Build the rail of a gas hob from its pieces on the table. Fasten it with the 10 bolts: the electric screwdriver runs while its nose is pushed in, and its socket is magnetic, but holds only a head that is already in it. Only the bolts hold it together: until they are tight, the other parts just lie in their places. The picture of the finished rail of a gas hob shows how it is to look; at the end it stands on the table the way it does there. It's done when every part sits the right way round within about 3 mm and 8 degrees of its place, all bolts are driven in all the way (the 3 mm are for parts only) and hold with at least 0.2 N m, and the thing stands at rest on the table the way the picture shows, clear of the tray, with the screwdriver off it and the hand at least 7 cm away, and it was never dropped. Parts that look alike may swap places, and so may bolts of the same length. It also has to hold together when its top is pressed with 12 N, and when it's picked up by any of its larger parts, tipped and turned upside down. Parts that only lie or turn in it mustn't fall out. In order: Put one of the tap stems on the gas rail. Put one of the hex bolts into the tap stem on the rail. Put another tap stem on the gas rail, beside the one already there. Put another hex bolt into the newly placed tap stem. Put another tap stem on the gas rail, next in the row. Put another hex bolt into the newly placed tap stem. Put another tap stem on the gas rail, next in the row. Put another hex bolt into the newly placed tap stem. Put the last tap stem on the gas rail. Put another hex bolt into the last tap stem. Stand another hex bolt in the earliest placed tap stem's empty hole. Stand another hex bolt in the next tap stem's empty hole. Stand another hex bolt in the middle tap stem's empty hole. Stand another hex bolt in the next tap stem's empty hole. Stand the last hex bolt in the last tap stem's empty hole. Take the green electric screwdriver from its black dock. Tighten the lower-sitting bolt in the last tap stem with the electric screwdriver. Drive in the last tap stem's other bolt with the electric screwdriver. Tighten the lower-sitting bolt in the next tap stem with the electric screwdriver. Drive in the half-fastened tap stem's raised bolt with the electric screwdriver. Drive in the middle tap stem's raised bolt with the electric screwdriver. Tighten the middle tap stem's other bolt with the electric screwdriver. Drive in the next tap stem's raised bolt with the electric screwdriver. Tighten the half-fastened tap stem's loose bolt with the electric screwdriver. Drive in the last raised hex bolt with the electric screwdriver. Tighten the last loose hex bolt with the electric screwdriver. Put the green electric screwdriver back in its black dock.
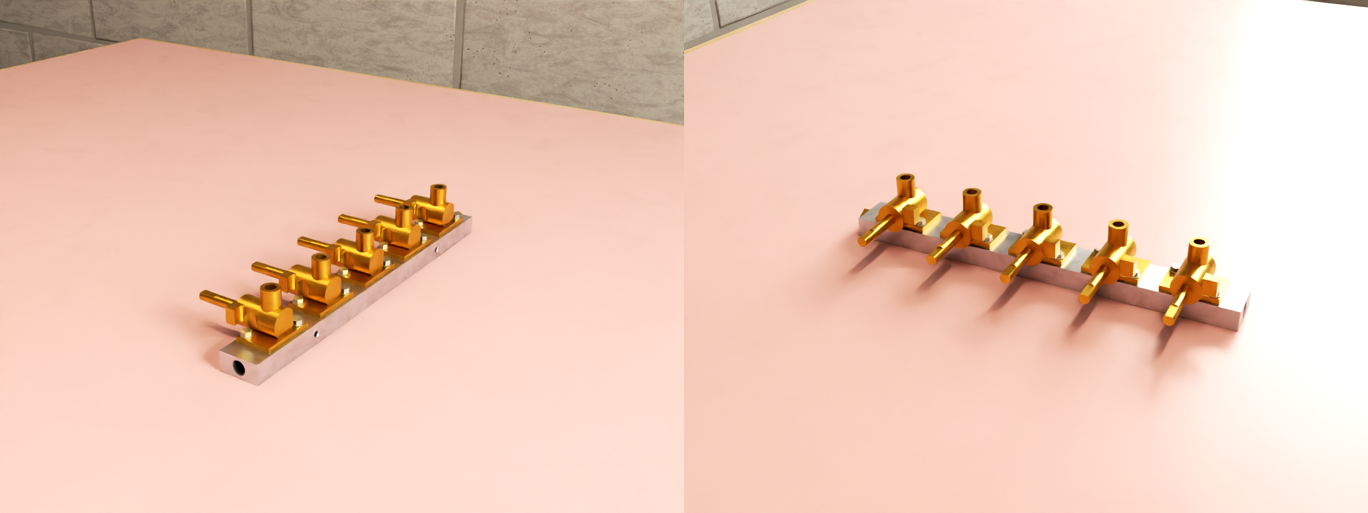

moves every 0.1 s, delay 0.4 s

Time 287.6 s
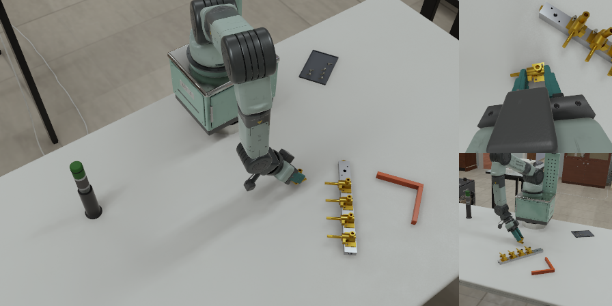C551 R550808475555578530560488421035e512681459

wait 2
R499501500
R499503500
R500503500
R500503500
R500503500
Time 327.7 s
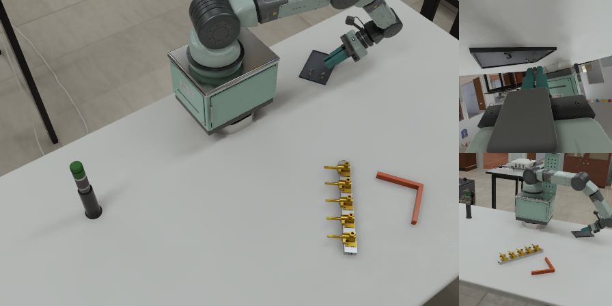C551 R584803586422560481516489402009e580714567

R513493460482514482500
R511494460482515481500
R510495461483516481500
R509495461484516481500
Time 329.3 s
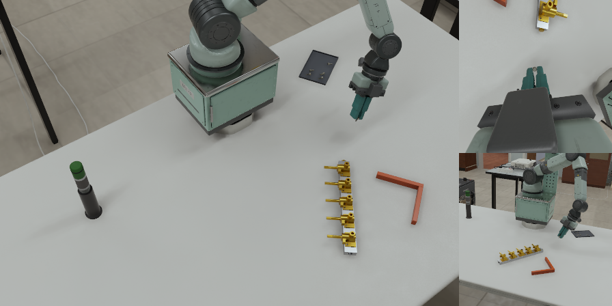C551 R596794515478590463405471485009e569674560

R491510464498517491500
R494512477499511495500
R496513488499506498500
R498509497
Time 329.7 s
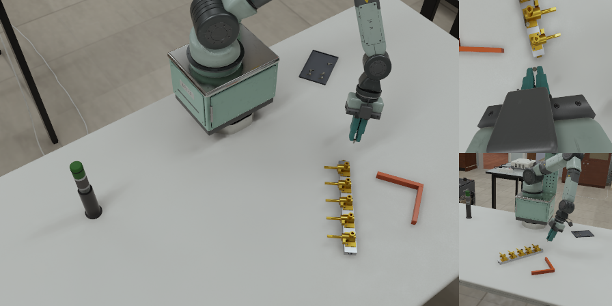C551 R592796495487592464402493520009e570674552

R499504500500500500500
hold
R500500500
hold
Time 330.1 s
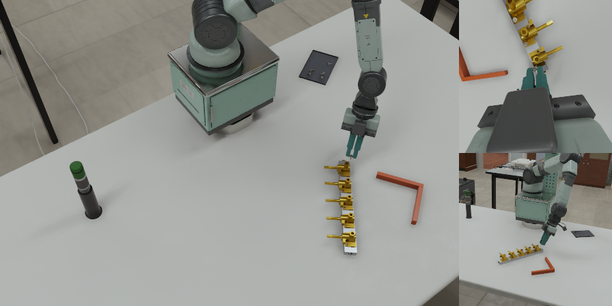C551 R590801487487593465406500534009e573677544

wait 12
R500501500
R500502500
R500504500
R500505500
R500506500
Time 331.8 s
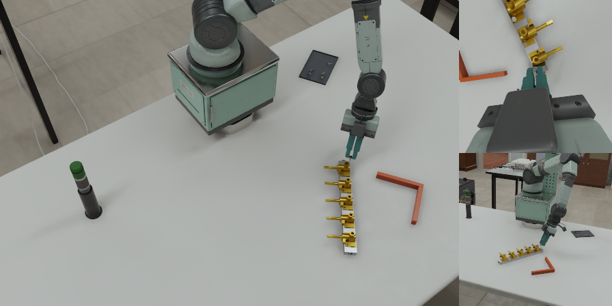C551 R590802487488593465406500533009e574678544

R500506501
R500506501
R500506500
R500505500
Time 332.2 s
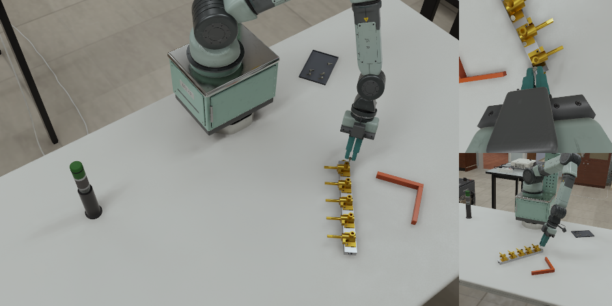C551 R590804487488593465406500533009e574679544

R501505500
R501506501
R500506501
R500504500
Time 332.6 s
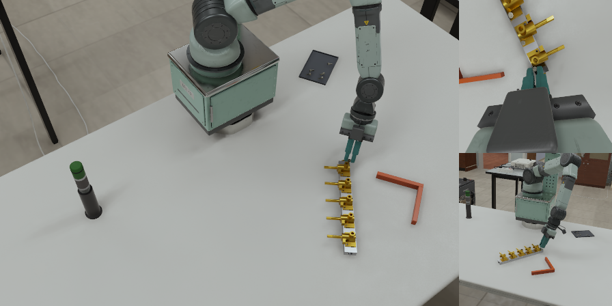C551 R589806487487593465406500533009e575681543

R500503500
R500502500
R500502500
R500502500
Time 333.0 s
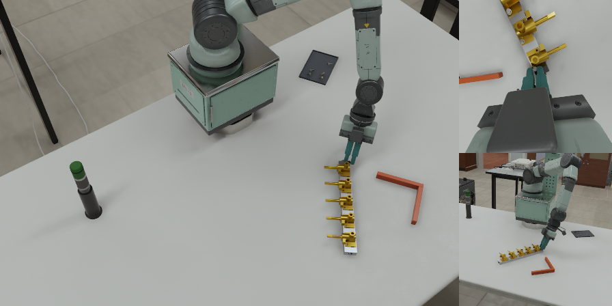C551 R590809487488593465406500533009e576683543

R500503500
R500503500
R500502500
hold
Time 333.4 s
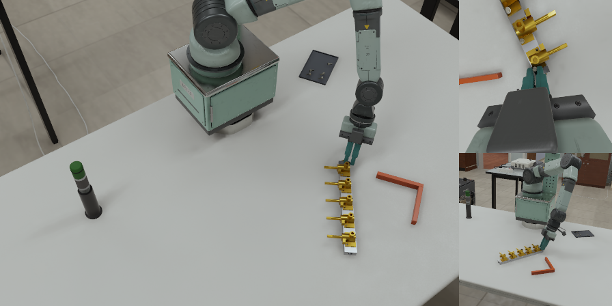C551 R590810487487593465406500533009e577684543

hold
hold
hold
hold
hold
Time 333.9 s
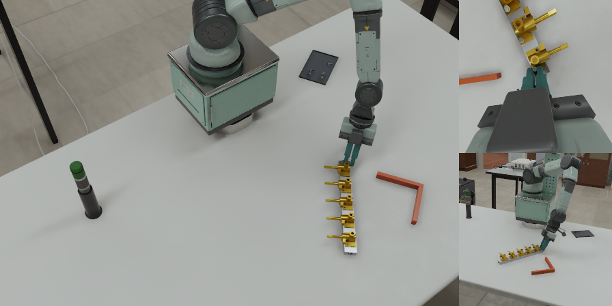C551 R590811487488593465406500533009e577685543

hold
R500500500500500500515
R500500500500500500504
hold
R500497501
R501493502
R502489504
R502486506500500500526
R502487505
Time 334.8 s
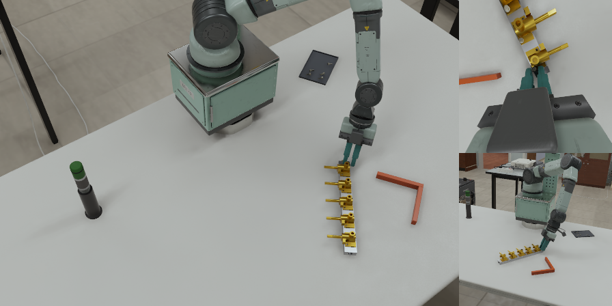C551 R590810487488593465406500533013e577685543

R501490503
hold
R500499501
hold
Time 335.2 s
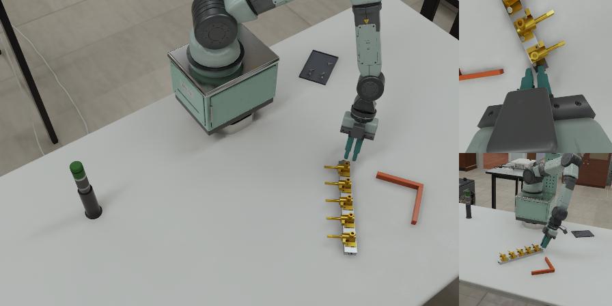C551 R590806489488593465406500533013e575682545

hold
hold
hold
hold
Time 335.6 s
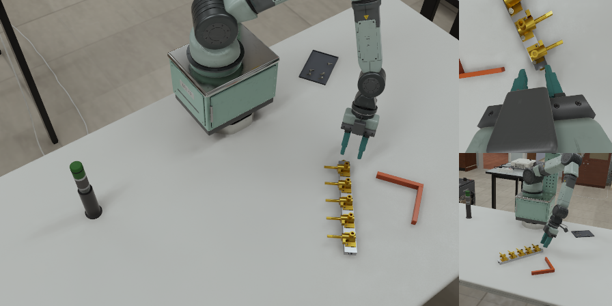C551 R591804490488593465406500533039e574680546

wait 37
R500499500
R500493501501499501500
R500485503501497503500
R499476510501492506500
R498469519502487510500
R497470529504483514500
R496474538505480517500
R496481543506478518500
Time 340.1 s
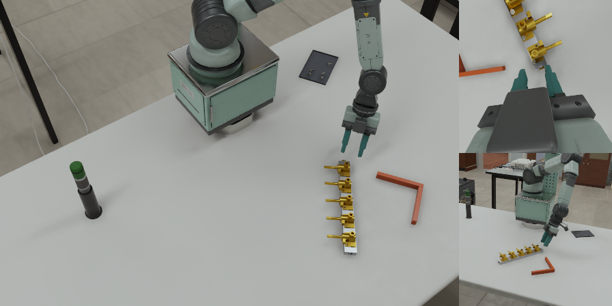C551 R591801490487593465405498532039e573677546

R496486544508478518500
R495490542509479518500
R496493541509479518500
R496495541510478518500
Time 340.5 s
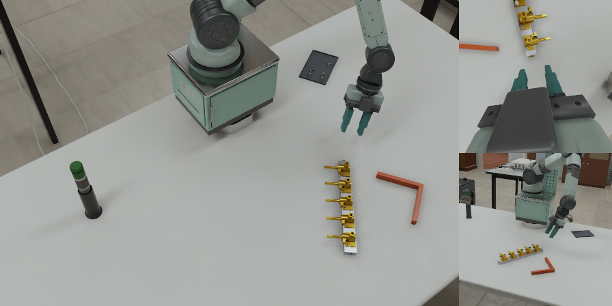C551 R589788502478591465403479507039e567668554

R496496540511479518500
R496498540512479518500
R496501540512479518500
R497503539513480517500
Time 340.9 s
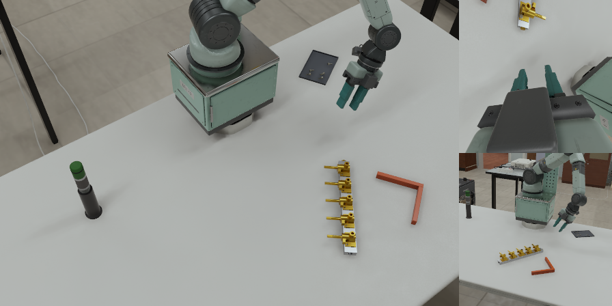C551 R587783521465587467415455473039e564666558

R496504538514481518500
R496506539515481518500
R496509538515482517500
R496510538516482517500
